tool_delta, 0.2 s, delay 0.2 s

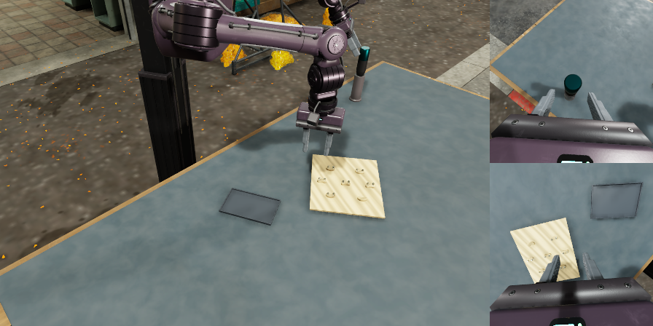R 183 616 807, 0 100 0, -95 0 30, 44. L 401 569 1340, 55 82 -15, -27 0 -96, 64. Base. Camera 772, 0 64 77, 100 1 0

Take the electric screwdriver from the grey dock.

R500500500 L498502543501501499500 B500500500
